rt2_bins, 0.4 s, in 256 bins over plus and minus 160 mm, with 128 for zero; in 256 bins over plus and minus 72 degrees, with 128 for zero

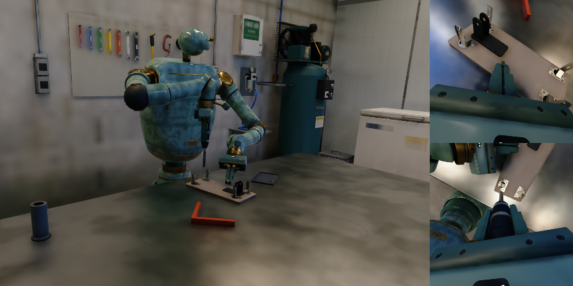R 380 -116 194, 0 0 -100, 71 -71 0, 33. L 494 -81 33, 47 -67 -57, -82 -57 0, 2. Base. Camera 1353 -945 447, -72 66 -21, 67 75 4

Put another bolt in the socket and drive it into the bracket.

0 168 150 164 128 128 128 255 117 146 151 125 124 133 255 128 128 128
